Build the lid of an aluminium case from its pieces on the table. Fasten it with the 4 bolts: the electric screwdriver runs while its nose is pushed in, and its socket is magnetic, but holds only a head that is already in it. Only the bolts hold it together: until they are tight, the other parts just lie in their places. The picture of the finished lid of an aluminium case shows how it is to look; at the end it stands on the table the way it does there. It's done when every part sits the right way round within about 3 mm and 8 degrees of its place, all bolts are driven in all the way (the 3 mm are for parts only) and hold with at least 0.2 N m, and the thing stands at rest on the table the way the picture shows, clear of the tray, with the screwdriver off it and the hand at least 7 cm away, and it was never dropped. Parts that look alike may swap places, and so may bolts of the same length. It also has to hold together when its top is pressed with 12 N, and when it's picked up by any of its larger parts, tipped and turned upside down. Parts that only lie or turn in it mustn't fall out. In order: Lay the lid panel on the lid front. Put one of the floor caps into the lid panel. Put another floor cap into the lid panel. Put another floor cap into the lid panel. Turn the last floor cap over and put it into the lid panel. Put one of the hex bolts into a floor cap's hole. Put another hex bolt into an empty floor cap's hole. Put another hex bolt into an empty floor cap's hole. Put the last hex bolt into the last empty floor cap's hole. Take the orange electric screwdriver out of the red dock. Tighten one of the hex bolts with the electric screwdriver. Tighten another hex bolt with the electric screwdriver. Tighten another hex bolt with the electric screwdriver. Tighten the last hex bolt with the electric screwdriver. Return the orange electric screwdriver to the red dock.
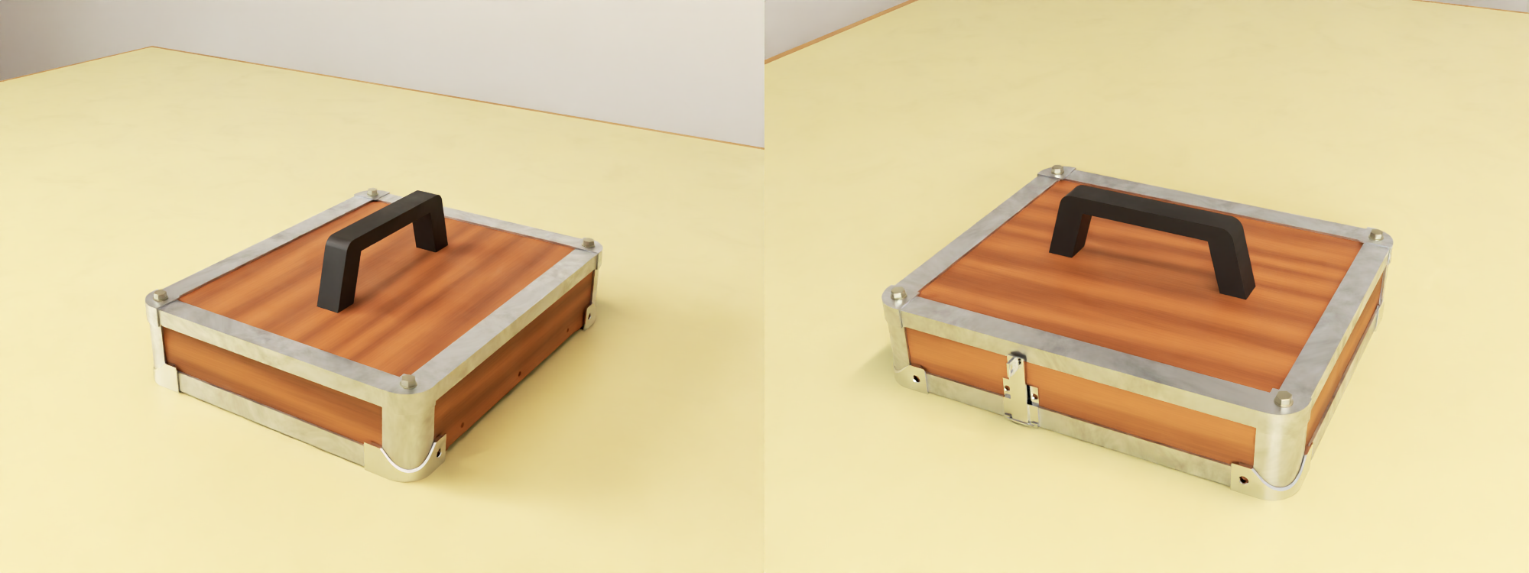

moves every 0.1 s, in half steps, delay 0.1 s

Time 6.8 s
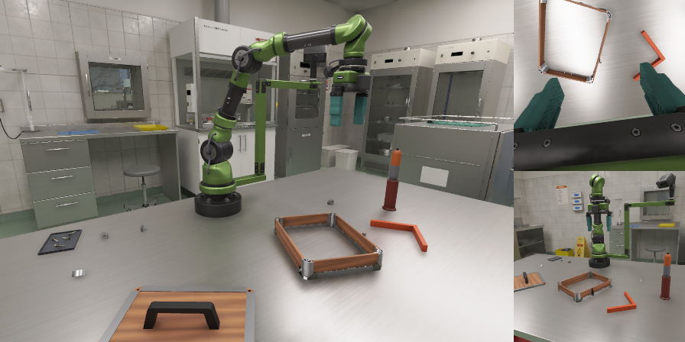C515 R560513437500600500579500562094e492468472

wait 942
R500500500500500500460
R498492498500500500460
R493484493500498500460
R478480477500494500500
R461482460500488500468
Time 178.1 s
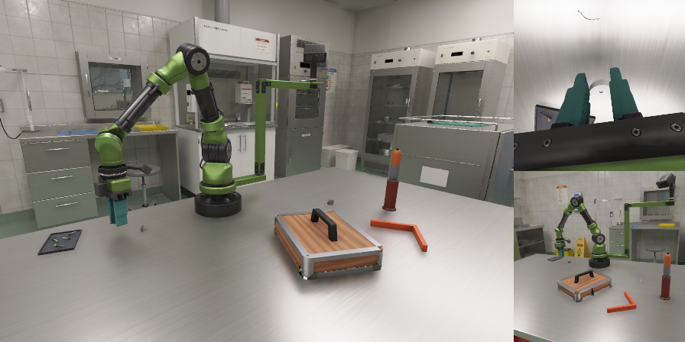C515 R408580426499600499576500435027e460468457

R598472480
R600474481502496498500
R601476483
R601478485500498500500
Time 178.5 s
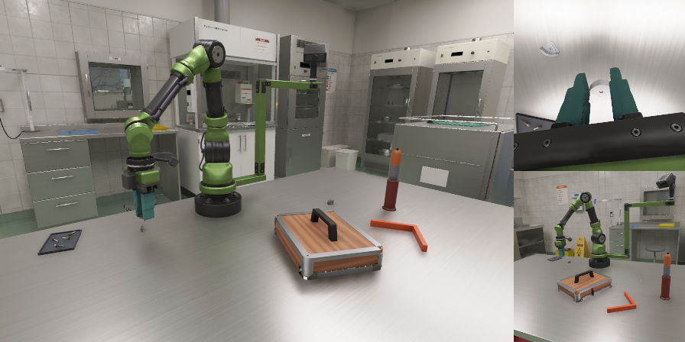C515 R430574422499600500577500437027e465463471

R602482489500498500500
R602484493500498498500
R603484495500498498500
R603484499
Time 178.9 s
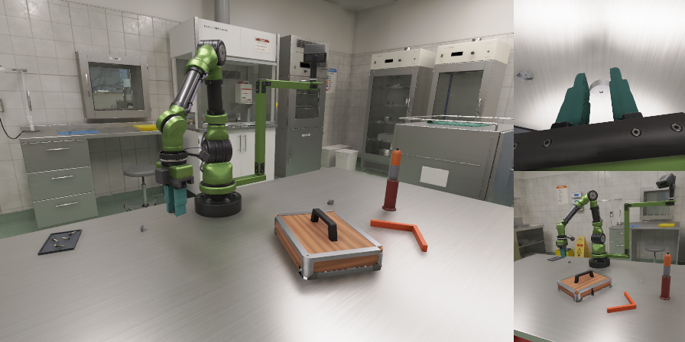C515 R452570420499600500578500438027e464462480

R602486503500498498500
R603488507500498498500
R603488509500498500500
R604490513500496498500
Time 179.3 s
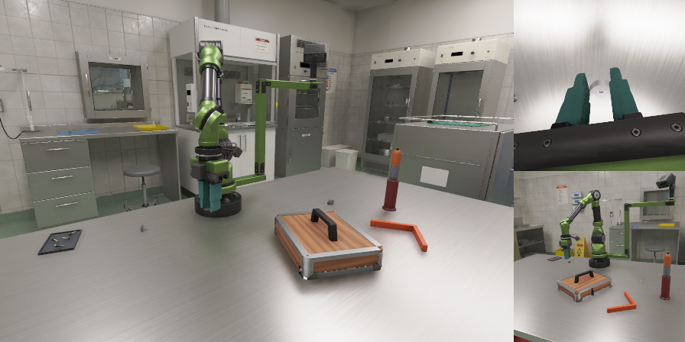C515 R475567421499600499579500439027e464462482

R602492517
R601492520500498498500
R601494524
R600494526502498500500
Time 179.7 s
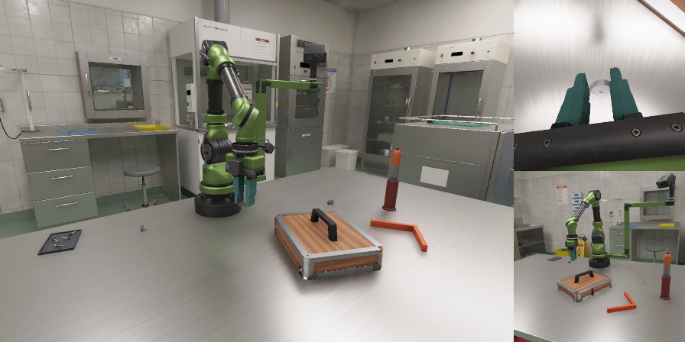C515 R497565425499600499581500441027e468462481

R598496528502496498500
R598498530500496498500
R597500535
R596502539500498498500
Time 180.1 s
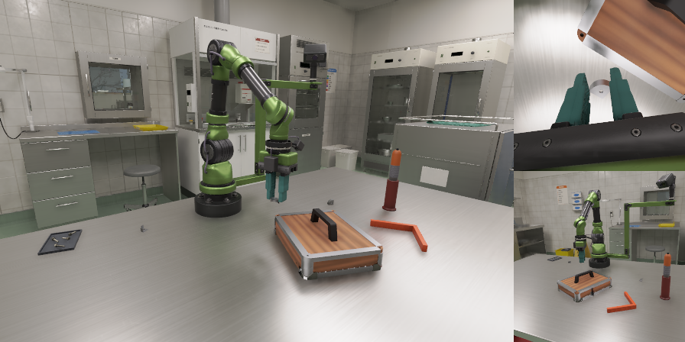C515 R519564432499600499582500443027e475463478

R594506543
R593508545500496498500
R591512546
R589516548500498500500
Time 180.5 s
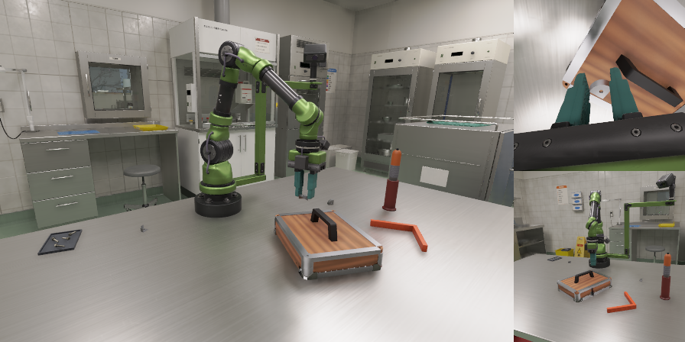C515 R540565441500600499583500445027e486465475

R585522551500498500500
R579530550
R566540542502496498500
R545542529
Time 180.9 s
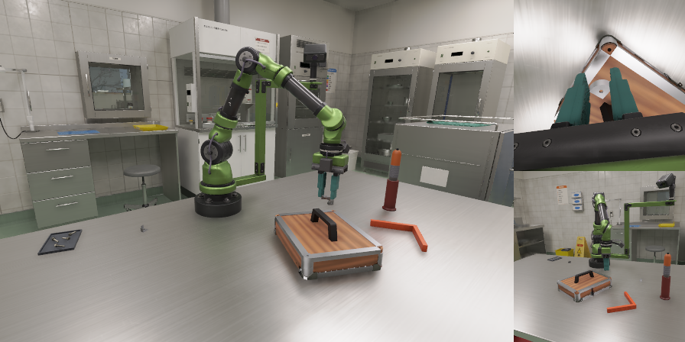C515 R558571452499600499584500446027e499471474

R525536514
R509524503
R502510500
hold
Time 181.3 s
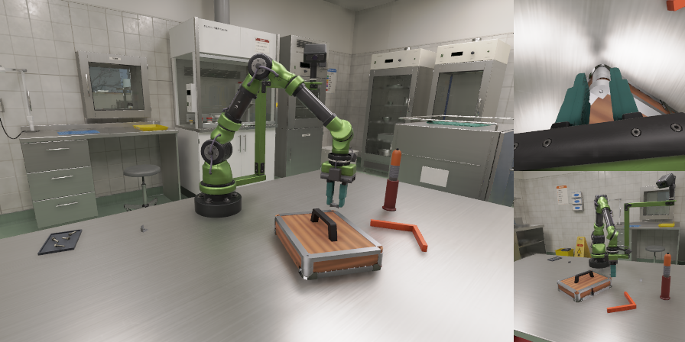C515 R562578455500600500585500447027e504473474

hold
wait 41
R500502500
R498506498
R497510496
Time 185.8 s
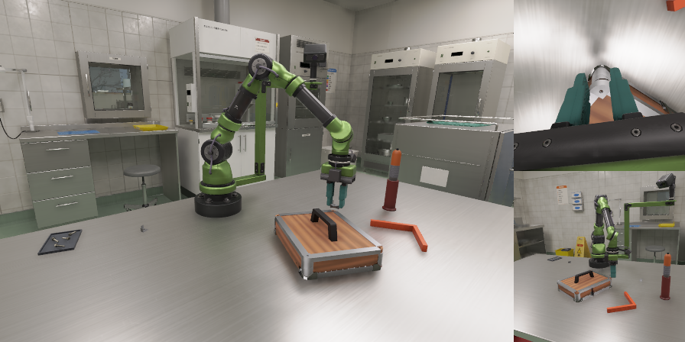C515 R562578455500600500585500447027e504473474

R497510496
R498508498
R500506498
R500504498
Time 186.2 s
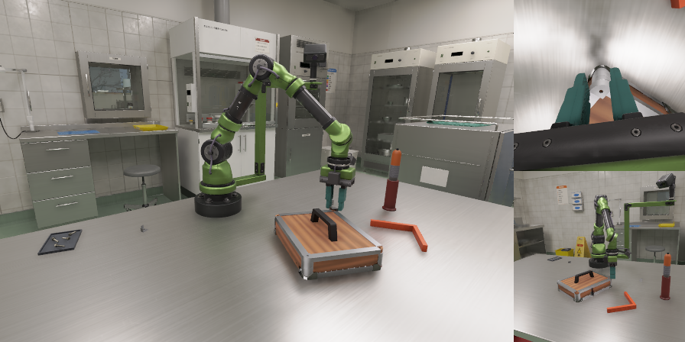C515 R562580454500600500585500447027e504474473

R500502498
R498502498
R498500498
R498500498498500500511
